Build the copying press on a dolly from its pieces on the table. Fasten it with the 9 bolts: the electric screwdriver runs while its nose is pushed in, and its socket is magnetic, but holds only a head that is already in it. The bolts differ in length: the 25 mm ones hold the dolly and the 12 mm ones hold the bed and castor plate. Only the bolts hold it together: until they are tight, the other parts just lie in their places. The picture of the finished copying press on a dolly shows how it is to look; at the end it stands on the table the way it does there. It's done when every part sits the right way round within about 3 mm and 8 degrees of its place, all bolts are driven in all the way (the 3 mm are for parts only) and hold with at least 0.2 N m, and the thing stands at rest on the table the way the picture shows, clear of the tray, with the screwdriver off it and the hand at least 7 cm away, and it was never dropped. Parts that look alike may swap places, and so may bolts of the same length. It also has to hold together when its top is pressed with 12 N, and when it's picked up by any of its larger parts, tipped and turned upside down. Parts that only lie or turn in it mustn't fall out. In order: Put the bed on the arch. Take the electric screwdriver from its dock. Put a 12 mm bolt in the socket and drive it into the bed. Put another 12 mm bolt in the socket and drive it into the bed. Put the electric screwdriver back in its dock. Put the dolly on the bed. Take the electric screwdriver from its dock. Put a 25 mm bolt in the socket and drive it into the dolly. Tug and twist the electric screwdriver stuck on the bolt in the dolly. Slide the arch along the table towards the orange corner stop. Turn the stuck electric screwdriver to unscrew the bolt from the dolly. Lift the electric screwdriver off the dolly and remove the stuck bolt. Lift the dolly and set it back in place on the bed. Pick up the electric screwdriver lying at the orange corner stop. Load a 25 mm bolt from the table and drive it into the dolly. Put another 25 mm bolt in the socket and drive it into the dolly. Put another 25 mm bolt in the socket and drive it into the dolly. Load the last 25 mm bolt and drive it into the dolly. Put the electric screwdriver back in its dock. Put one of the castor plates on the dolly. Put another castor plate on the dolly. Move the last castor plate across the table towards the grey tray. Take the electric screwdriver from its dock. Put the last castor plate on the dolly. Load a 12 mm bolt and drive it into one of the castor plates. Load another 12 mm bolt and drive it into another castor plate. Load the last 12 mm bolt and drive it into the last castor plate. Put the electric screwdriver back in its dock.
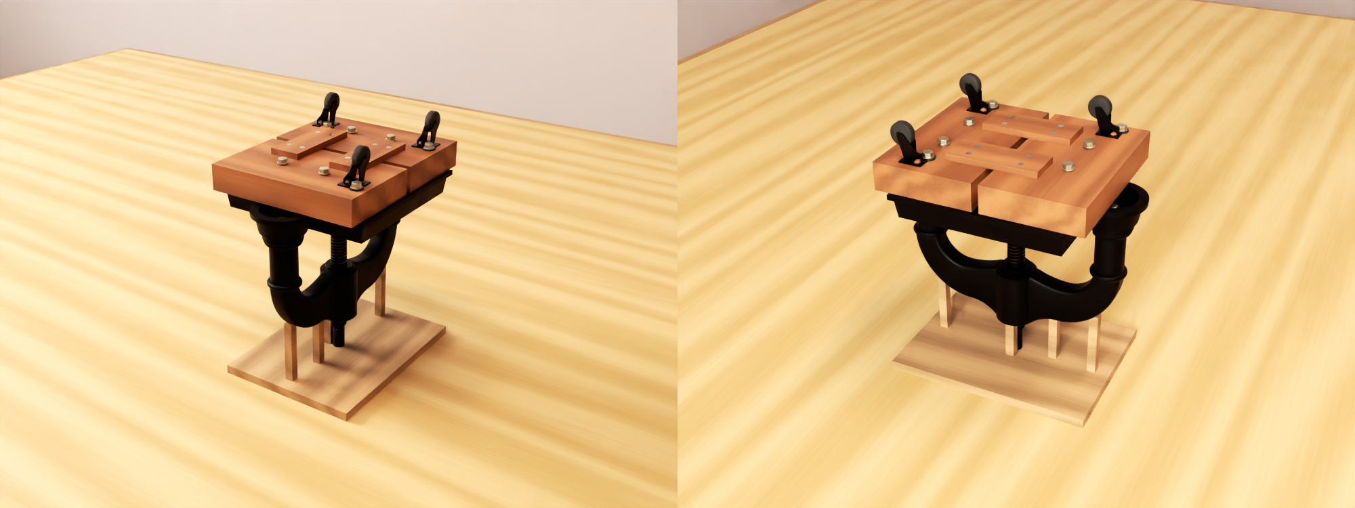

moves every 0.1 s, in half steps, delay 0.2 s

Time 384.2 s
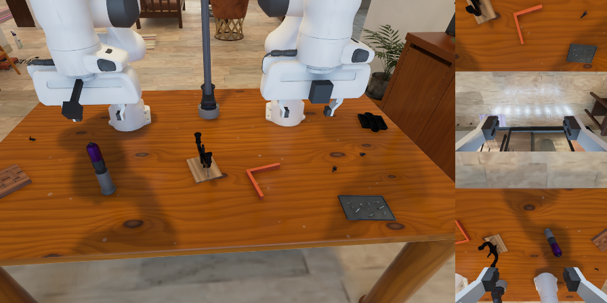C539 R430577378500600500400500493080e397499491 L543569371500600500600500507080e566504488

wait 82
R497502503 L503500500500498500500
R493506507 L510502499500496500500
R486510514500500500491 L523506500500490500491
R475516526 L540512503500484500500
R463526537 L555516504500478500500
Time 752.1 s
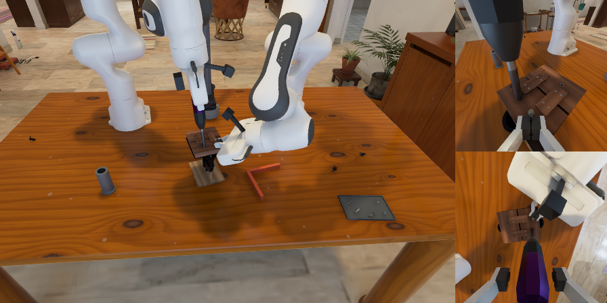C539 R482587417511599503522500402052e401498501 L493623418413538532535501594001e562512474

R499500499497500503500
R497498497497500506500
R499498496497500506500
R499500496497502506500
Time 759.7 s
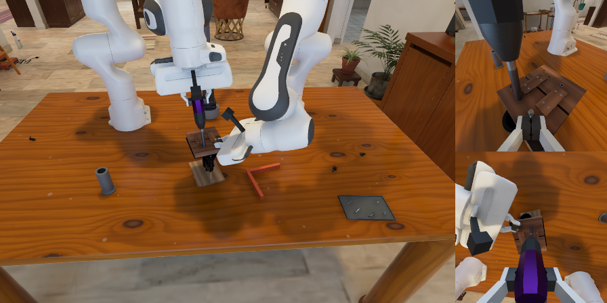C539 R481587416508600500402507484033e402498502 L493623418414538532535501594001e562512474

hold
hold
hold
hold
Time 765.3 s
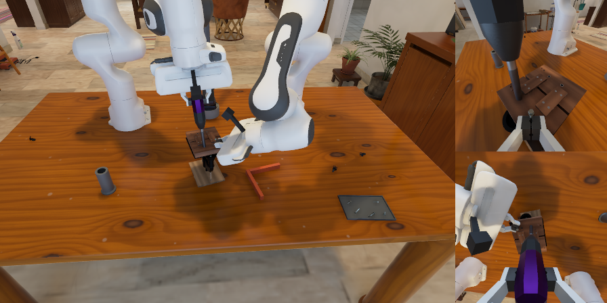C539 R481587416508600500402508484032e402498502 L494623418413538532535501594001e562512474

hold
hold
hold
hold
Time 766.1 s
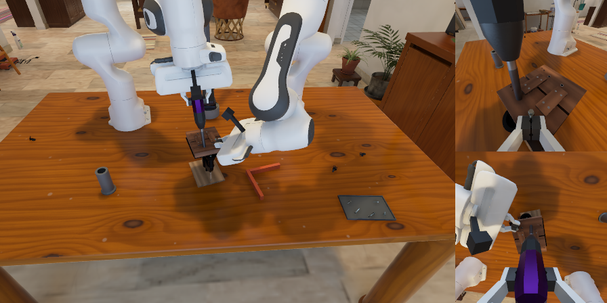C539 R481587416508600500402508484032e402498502 L493623418413538532535501594001e562512474

hold
hold
hold
hold
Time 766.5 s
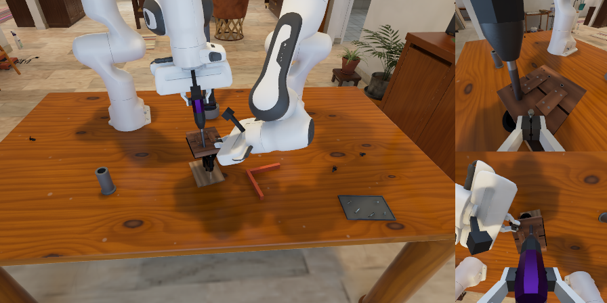C539 R481587416508600500402508484032e402498502 L493623418414538532535500594001e562512474

hold
hold
hold
hold
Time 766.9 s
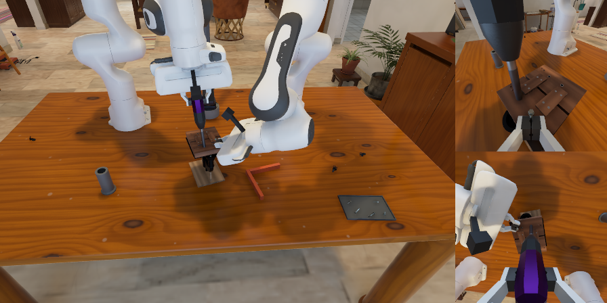C539 R481587416508600500402507484032e402498502 L493623418414538532535501594001e562512474

hold
hold
hold
hold
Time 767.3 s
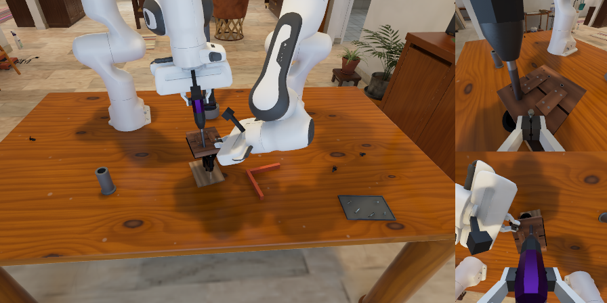C539 R481587416508600500402508484032e402498502 L494623418414538532535501594001e562512474

hold
hold
R500490500
hold
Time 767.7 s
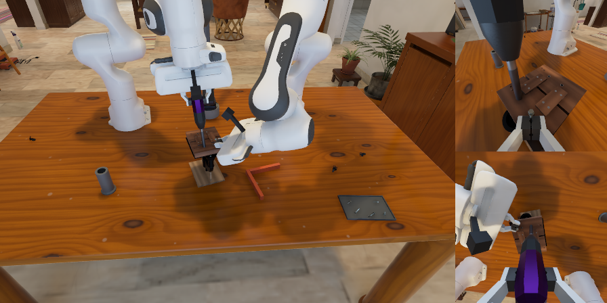C539 R481587416508600500402507484032e402498502 L494623418414538532535501594001e562512474

hold
hold
hold
hold
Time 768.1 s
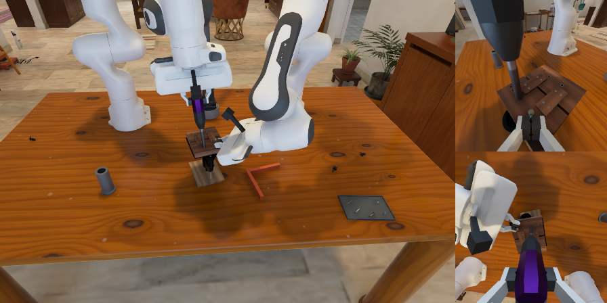C539 R481587416508600500402508484032e402498502 L493623418414539532535501594001e562512474

hold
hold
hold
hold
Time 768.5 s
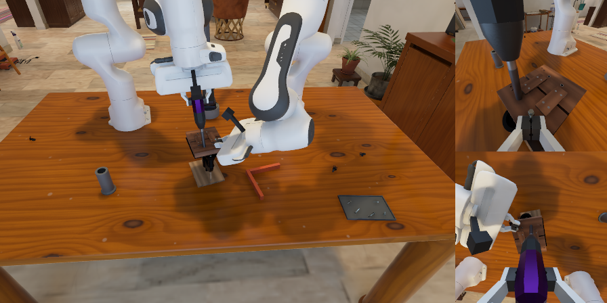C539 R481587416508600500402507484032e402498502 L494623418414538532535500594001e562512474

hold
hold
hold
hold
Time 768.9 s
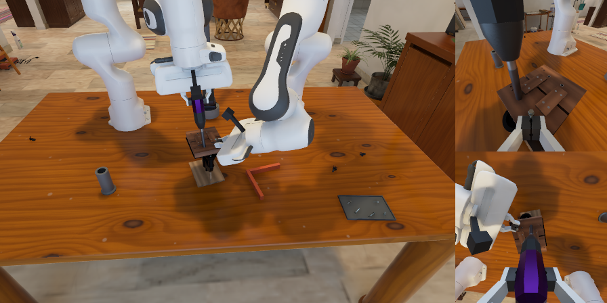C539 R481587416508600500402507484032e402498502 L494623418414538532535501594001e562512474

hold
hold
hold
hold
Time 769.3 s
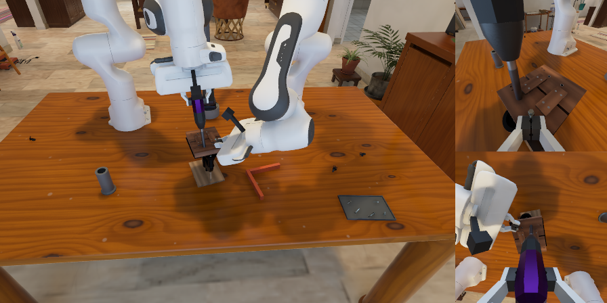C539 R481587416508600500402507484032e402498502 L494623418413538532535501594001e562512474

hold
hold
hold
hold
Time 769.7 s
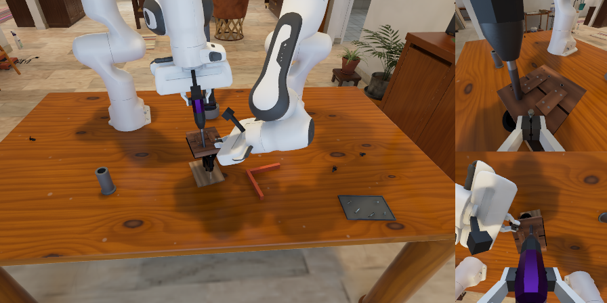C539 R481587416508600500402508484032e402498502 L494623418414538532535500594001e562512474

hold
hold
hold
hold
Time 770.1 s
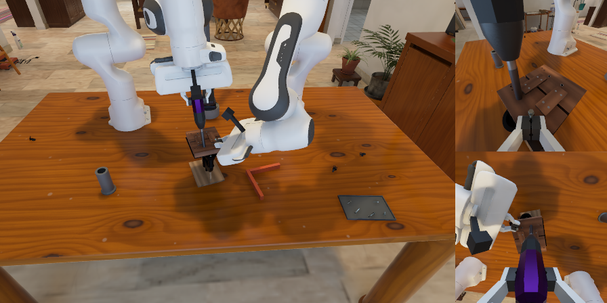C539 R481587416507600500402507484032e402498502 L494623418413538532535501594001e562512474

hold
hold
hold
hold
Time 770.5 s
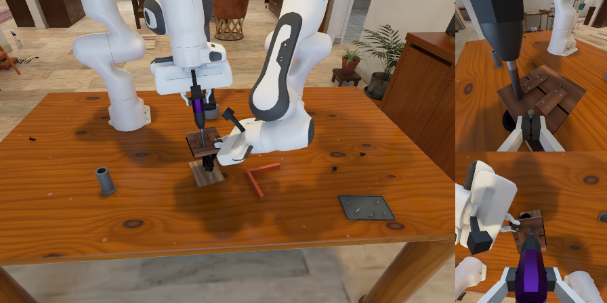C539 R481587416507600500402507484032e402498502 L494623418414538532535501594001e562512474

hold
hold
hold
hold
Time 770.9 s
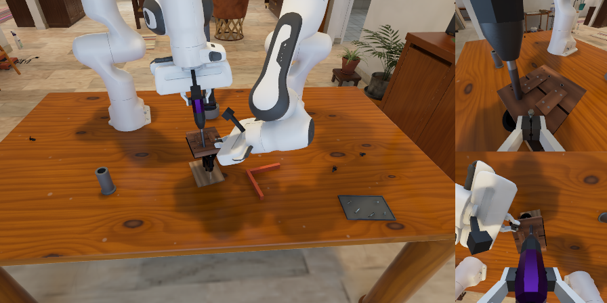C539 R481587416508600500402507484032e402498502 L494623418414538532535501594001e562512474

hold
hold
hold
R500494500
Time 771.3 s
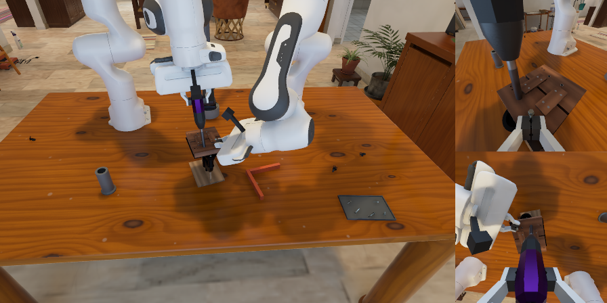C539 R481587416507600500402507484032e402498502 L494623418414539532535501594001e562512474

R499496499 L500512503
R499498499 L500510503
R499500499 L500506503500500500500
R500502500 L499502501
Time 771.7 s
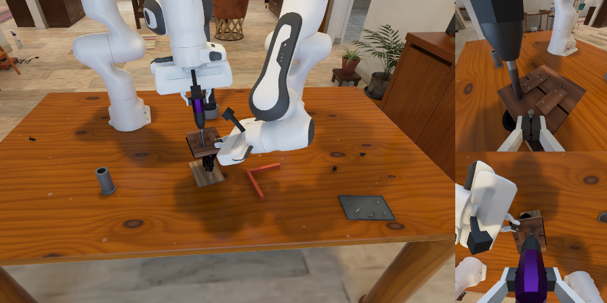C539 R481587416507600500402507484032e402498502 L494623418414538532535500594001e562512474

L499498501
L500492500
L503488500500496500500
L506490500500488500500
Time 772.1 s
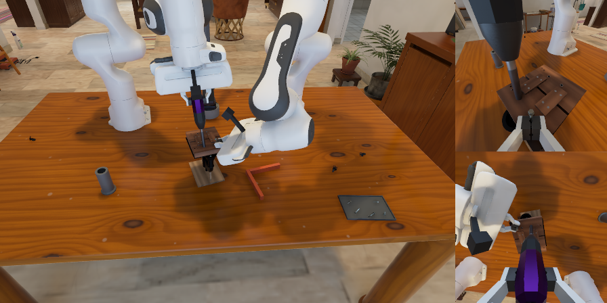C539 R481587416507600500402507484032e402498502 L493623418413538532535500594001e562512474

L509492503500478500500
L510494504500472500500
L513498504500466500500
L514500506500464500500
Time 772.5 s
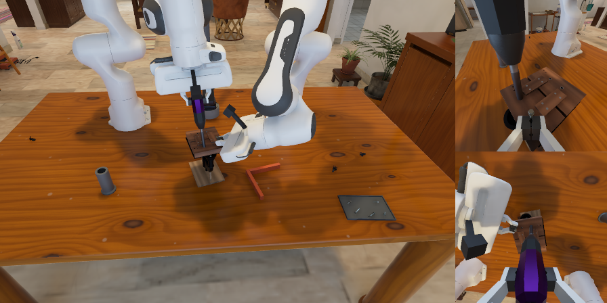C539 R481587416507600500402507484032e402498502 L495621418411538524527500596001e563509478

R500500500 L514498506500464500500
L514498506500466500500
L516500507501466499500
L517500506501464499500
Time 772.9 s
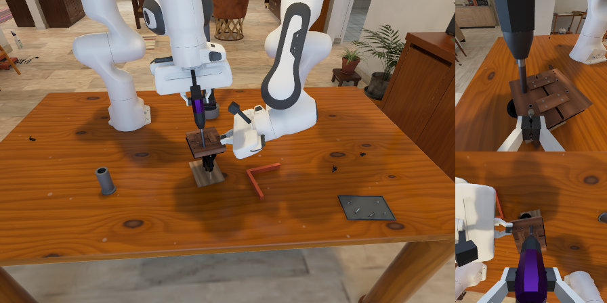C539 R481587416508600500402508484032e402498502 L497621419408538500500500600001e563505486

L516500504500466500500
L513504504500474500500
L509510503500482500500
L503516500500490500500
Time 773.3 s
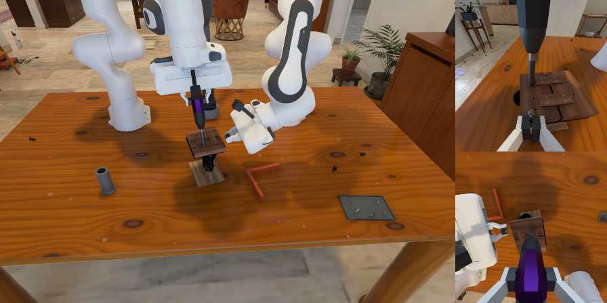C539 R481587416508600500402508484032e402498502 L501621420411539476474500597001e563502494

L497518500
L496514499
L496510499
L496506499
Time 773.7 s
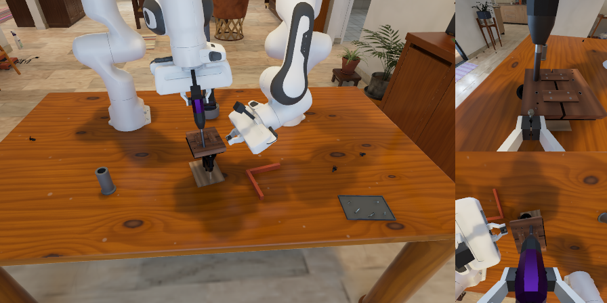C539 R481587416508600500402507484032e402498502 L502624421413539468466500594001e562503492

L496504499
L496502499
L496502499
L496500499
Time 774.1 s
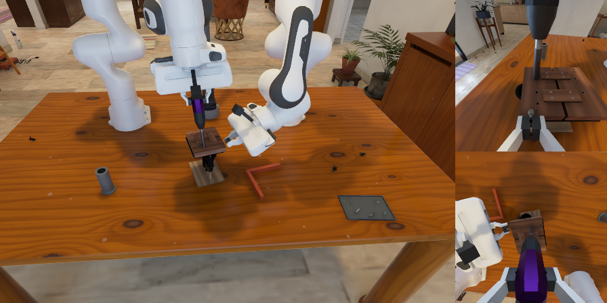C539 R481587416507600500402507484032e402498502 L501625420413539469466500594001e562503490

hold
L499500499
hold
hold
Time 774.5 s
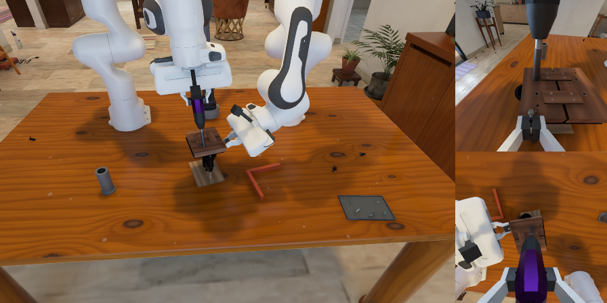C539 R481587416507600500402507484032e402498502 L500625420413539469466500594001e562503490

hold
hold
hold
hold
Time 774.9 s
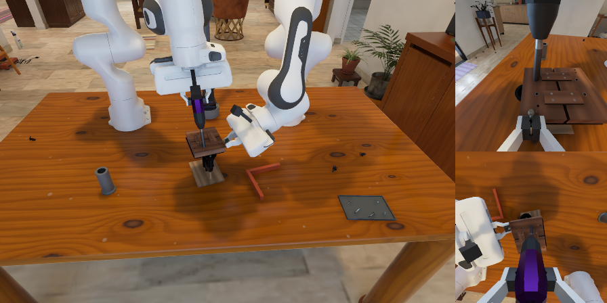C539 R481587416508600500402507484032e402498502 L500625420413539469466500594001e562504490

hold
hold
hold
hold
